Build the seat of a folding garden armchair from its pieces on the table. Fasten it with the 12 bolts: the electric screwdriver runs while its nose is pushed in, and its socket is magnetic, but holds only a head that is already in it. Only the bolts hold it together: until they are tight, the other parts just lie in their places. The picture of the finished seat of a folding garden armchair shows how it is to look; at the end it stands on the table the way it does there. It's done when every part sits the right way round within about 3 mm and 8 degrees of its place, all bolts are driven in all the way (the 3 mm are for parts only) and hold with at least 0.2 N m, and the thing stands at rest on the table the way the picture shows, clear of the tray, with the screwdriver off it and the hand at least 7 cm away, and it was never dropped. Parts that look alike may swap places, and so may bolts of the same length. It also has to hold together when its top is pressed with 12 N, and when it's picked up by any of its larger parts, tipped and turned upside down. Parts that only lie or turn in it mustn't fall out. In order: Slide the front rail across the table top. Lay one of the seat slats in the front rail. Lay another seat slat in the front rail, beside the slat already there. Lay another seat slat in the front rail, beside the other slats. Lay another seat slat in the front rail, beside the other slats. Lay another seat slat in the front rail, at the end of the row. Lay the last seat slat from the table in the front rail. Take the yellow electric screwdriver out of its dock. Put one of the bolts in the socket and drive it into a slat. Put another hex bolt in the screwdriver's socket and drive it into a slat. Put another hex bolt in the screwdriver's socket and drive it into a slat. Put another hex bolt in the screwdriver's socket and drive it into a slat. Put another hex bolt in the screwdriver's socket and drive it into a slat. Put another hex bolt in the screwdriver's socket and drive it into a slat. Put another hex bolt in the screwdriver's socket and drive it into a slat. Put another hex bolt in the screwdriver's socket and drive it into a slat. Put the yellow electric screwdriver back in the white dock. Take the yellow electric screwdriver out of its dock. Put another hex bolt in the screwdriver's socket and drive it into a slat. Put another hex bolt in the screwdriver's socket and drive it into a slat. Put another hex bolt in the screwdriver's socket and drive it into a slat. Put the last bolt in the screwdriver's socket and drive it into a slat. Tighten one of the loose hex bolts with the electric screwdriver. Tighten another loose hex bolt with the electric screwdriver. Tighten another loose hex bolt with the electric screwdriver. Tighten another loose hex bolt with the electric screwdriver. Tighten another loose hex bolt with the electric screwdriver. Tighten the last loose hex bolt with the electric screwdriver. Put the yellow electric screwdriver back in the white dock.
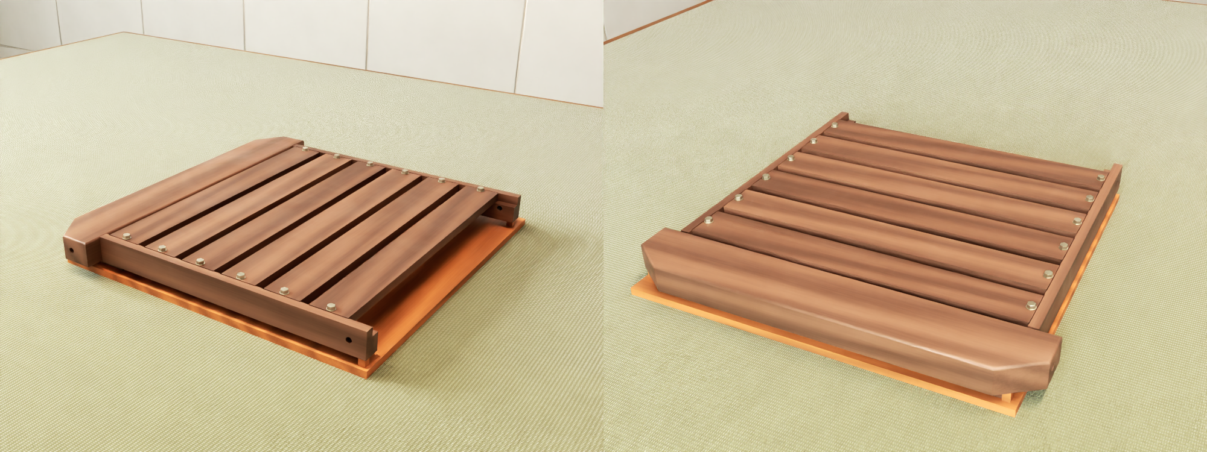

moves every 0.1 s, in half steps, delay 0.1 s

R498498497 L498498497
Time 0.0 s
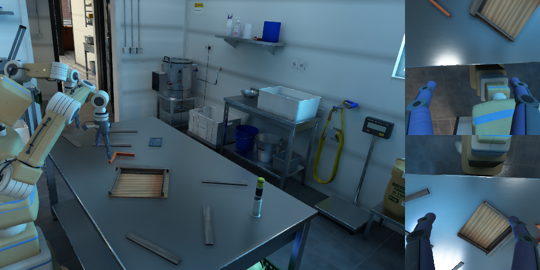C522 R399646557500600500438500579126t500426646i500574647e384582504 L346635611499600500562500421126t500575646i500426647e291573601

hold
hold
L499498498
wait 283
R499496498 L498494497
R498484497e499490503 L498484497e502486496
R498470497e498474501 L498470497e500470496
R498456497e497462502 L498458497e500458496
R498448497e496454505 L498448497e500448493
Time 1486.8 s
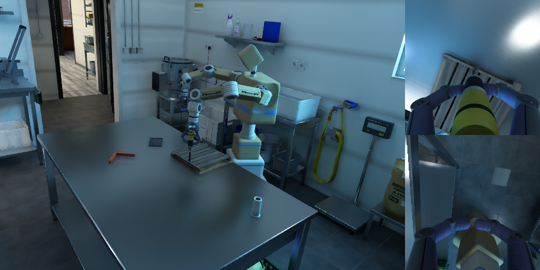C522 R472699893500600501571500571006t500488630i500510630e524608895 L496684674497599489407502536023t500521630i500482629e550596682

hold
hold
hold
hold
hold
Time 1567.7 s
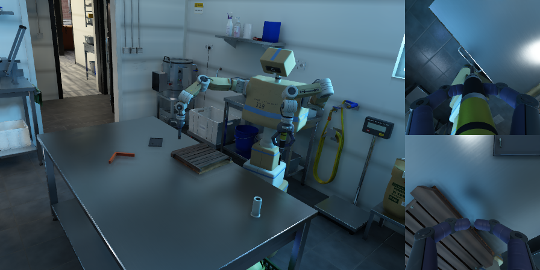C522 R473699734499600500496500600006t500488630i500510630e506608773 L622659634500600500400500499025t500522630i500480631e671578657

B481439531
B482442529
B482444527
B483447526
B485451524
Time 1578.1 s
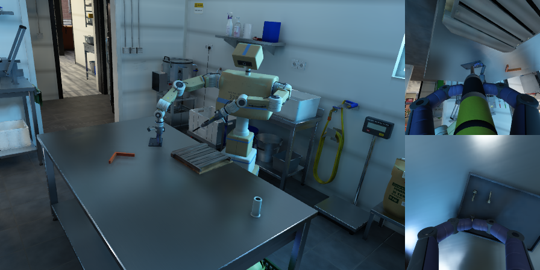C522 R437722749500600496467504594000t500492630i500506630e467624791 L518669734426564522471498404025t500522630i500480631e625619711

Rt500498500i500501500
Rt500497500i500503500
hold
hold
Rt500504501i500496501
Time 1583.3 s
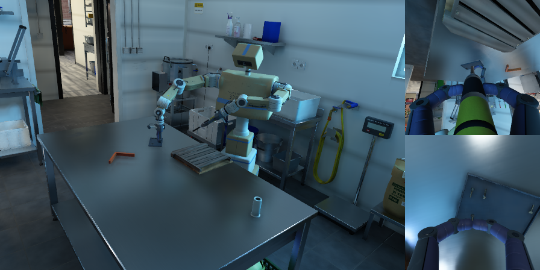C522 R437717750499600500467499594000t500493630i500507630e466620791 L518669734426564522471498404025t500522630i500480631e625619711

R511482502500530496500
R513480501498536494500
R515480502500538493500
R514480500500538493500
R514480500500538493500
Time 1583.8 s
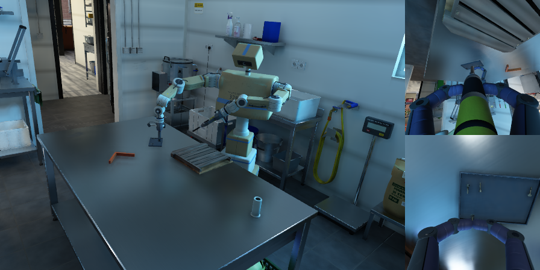C522 R439713750503600500492501600000t500493630i500507630e465619791 L518669734426564522471498404025t500522630i500480631e625619711

R515480502500536493500
R515480502502538492500
R517482504502538492500
R517484504502538492500
R517484504502536492500
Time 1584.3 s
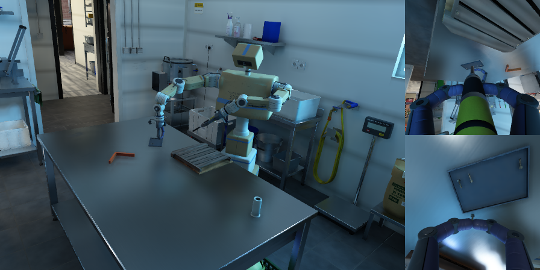C522 R442709749510600498527499596000t500493630i500507630e465619792 L518669734426564522471498404025t500522630i500480631e625619711

R517484504504536491500
R517484504505536492500e502494496
R519484504505538492500
R519486504505538492500
R520486502504538491500e505496492
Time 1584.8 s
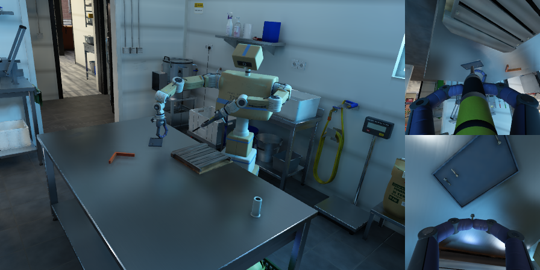C522 R445706749516599497557494582000t500493630i500507630e464618793 L518670734426564522471498404025t500522630i500480631e625620711

R520488502505536490500
R522490500506536491500e502494496
R523492502506536491500 L504498502
R521490503506538491500
R520490502506538491500
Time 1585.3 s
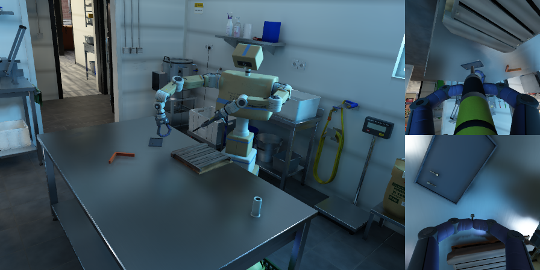C522 R449704748522597495580485558000t500493630i500507630e463616794 L518670734426564522471499404025t500522630i500480631e625620711

R524494504508536490500e504502495
R524492504508536490500
R524492501508536490500e502498499
R524494501510536489500
R523494502510536489500
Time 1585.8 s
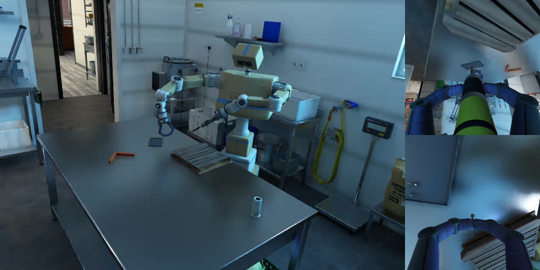C522 R454703748528596493593474527000t500493630i500507630e462616796 L518669734426564522471498404025t500522630i500480631e625619711

R523494502508536490500e498502504
R524494504510536489500
R524494501510534489500
R526494500510534489500
R523492499511536488500e499502503
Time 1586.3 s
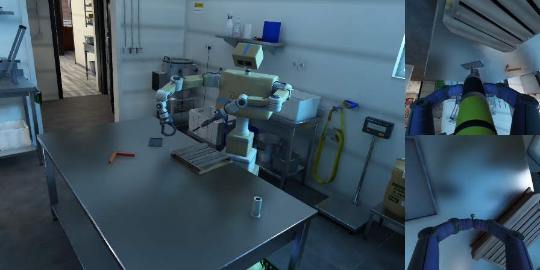C522 R459702748534593491594465497000t500493630i500506630e461617798 L518669734426564522471498404025t500522630i500480631e625619711

R523494502511536488500
R523494502512534490500
R523492502512534490500
R524496501512534490500
R523494499513534487500e502504496 Li500531477
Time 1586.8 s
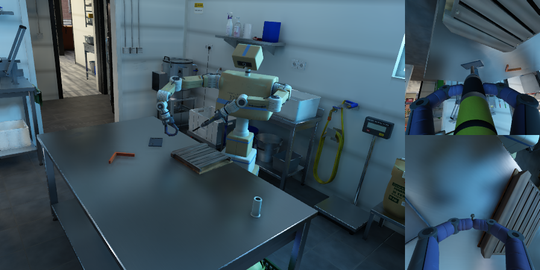C522 R464701747541591488582458461000t500493630i500506630e460618801 L518669734426564522471498404025t500522630i500480631e625620711

R522494500513534487500
R522494500514534489500
R523496502514532489500
R524494501514532489500
R523494499516532488500
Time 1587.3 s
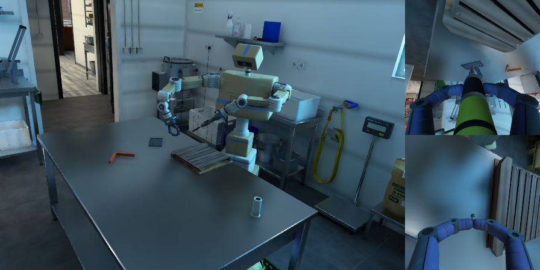C522 R469701746546588486561457433000t500493630i500506630e459620803 L518669734426564522471498404025t500522630i500480631e625620711

R523494499516534488500
R523494499516534488500
R523494502516532488500
R523494502517532487500
R523494499517532487500e502500499
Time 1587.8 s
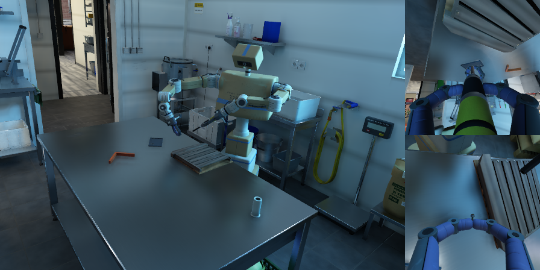C522 R475700745551584484533463413000t500493630i500506630e459623805 L518669734426564522471498404025t500522630i500480631e625620711

R523494499517532487500
R523492499519530488500
R523494502519530488500
R524494501517530487500
R523496502517532487500
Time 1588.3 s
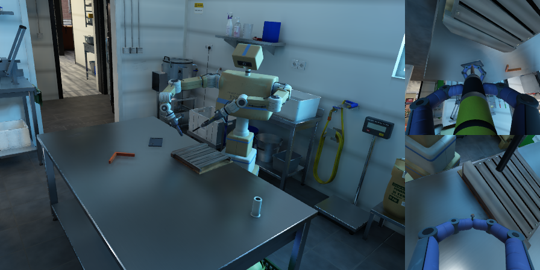C522 R480699745556581482503477403000t500493630i500506630e459624806 L518669734426564522471498404025t500522630i500480631e625619711

R522496500520532487500
R522496500520530487500
R521494499517526487500 L492502505503496498500
R517496501512520490500 L477510508510490494500
R510496501508512495500 L470516512511490495500
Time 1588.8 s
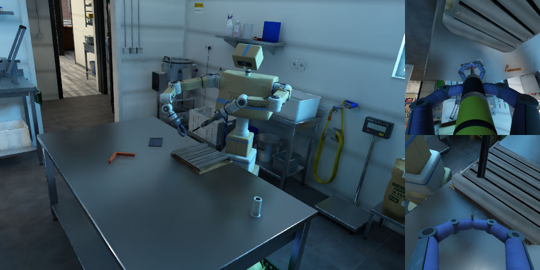C522 R485699744560577480474495403000t500493630i500506630e458627808 L517670734426564521472500404025t500522630i500480631e624620712

L471518511508494497500
L483512506
R506496501 L495504503500498500500
hold
hold
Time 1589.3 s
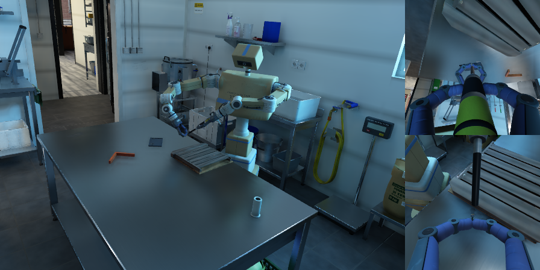C522 R486699744561576480469500405000t500493630i500506630e459628808 L511674736427565522476506403025t500522630i500480631e617622716

hold
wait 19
L504498502
L500502504
L499504506
L499506506
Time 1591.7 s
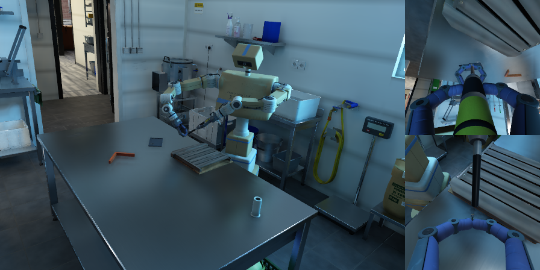C522 R486699744561576480469500405000t500493630i500506630e459628808 L511675736427565521477506403025t500522630i500480631e617623716

L500506504
L500506504
R504494502 L500502504
hold
hold
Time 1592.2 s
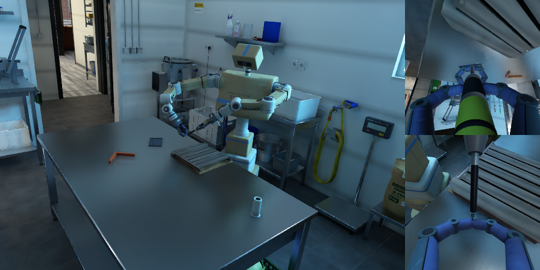C522 R486699744561576480469500405000t500493630i500506630e459628808 L509677737427565521477506403025t500522630i500480631e616624717

hold
hold
hold
hold
hold
hold
hold
hold
Lt500480488
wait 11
L501498502
L498498504
L498498504
hold
hold
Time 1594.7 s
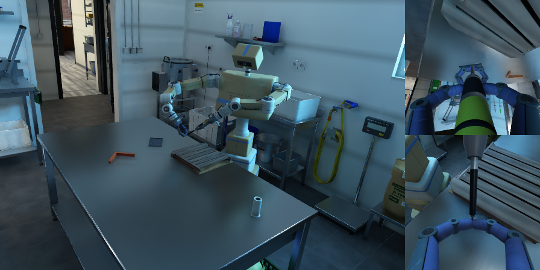C522 R486698744561576480469500405000t500493630i500506630e458628808 L509678737427565521477506403025t500522630i500480631e615624718

L504496502
hold
L501496502
hold
L504496502
hold
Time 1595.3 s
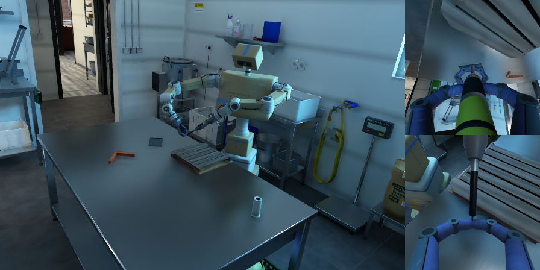C522 R486698744561576480469500405000t500493630i500507630e458628808 L508678737427565521477506403025t500522630i500480631e615624718

hold
hold
hold
L503496501
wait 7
L503496501506494498500
L503496501510490496500
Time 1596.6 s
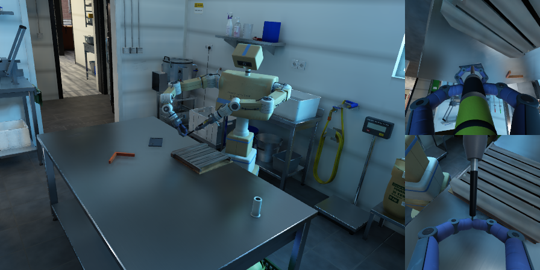C522 R486698744561576480469500405000t500493630i500507630e458628808 L508678738427565521477506403025t500522630i500480631e615624718

L504496502496504500500
L504496502480516506500
L504496502490508504500
L503498501511492498500
L503496501511492498500
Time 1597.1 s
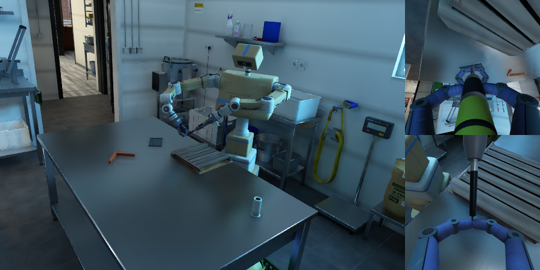C522 R486698744561576480469500405000t500493630i500507630e458628808 L508678738427565521474502404025t500522630i500480631e615624718

L504496502500498500500
L504494502496502500500
hold
L503496501
hold
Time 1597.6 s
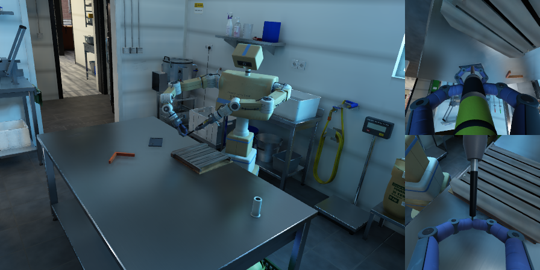C522 R486698744561576480469499405000t500493630i500507630e458628808 L508678738427565521477506403025t500522630i500480631e615624718

hold
hold
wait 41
Li500531478
hold
hold
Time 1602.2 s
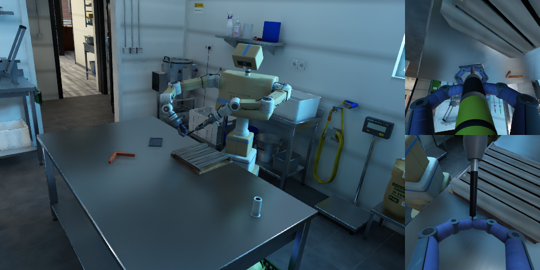C522 R486698744561576480469500405000t500493630i500507630e458628808 L508678737427565521477506403025t500522630i500480631e614624718

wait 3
R504498502t500502499
Rt500501500i500498499
Rt500499500i500501500
Rt500497500i500503500
Rt500495500i500505500
Rt500494500i500507500
Ri500505500
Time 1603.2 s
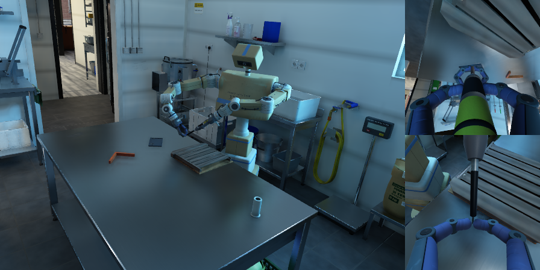C522 R486699744561576480469500405004t500489630i500510630e459628808 L508678737427565521477506403025t500522630i500480631e614624718

Rt500497500
Rt500498500i500502500
hold
hold
R493486504 L515486498
R478474510499500503500e497472495 L531474492501500497500e521480484
